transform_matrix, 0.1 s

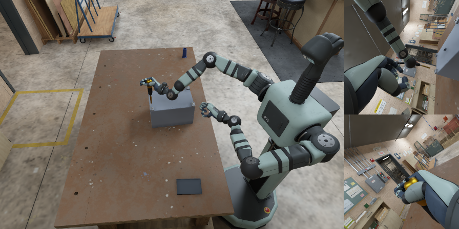R 653 -546 417, 98 -18 12, -19 -98 8, 0, tips 12 34 101, 18 37 103, 4 31 101, -10 38 102. L 393 -255 359, 67 -47 -57, -8 72 -69, 6, tips 14 -26 91, 15 -53 92, 5 -37 62, -9 -34 55. Base. Camera 817 465 1251, -22 -63 -75, -94 33 0
right matrix: -0.099 -0.188 0.977 0.653 0.099 -0.979 -0.178 -0.546 0.990 0.079 0.115 0.417; gripper: 0.000; thumb: 0.012 0.034 0.101; index: 0.018 0.037 0.103; middle: 0.004 0.031 0.101; ring: -0.010 0.038 0.102
left matrix: -0.738 -0.080 0.670 0.393 -0.508 0.720 -0.473 -0.255 -0.444 -0.689 -0.572 0.359; gripper: 0.006; thumb: 0.014 -0.026 0.091; index: 0.015 -0.053 0.092; middle: 0.005 -0.037 0.062; ring: -0.009 -0.034 0.055
base: 0.000 0.000 0.000

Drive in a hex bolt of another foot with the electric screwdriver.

right matrix: -0.096 -0.187 0.978 0.656 0.097 -0.979 -0.177 -0.534 0.991 0.078 0.112 0.405; thumb: 0.020 0.053 0.092; index: 0.013 0.010 0.083; middle: 0.005 0.028 0.098
left matrix: -0.738 -0.080 0.670 0.393 -0.508 0.720 -0.473 -0.256 -0.445 -0.689 -0.572 0.359; ring: -0.008 -0.034 0.055
